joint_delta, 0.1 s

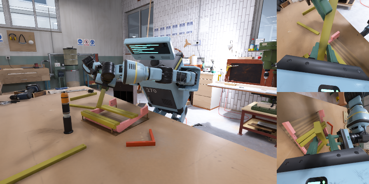R joints 114 60 -53 105 -51 76 -121, 497 -193 1006, 2 82 -57, 18 55 81, 34. L joints 135 -1 -91 44 -30 82 -99, 564 -125 961, -42 -69 -59, -68 67 -30, 26. Torso joints 262. Base. Camera 1213 629 1153, -78 -58 -22, -60 80 0

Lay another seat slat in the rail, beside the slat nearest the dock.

R505492503466503522483500 L500500500500500500500474
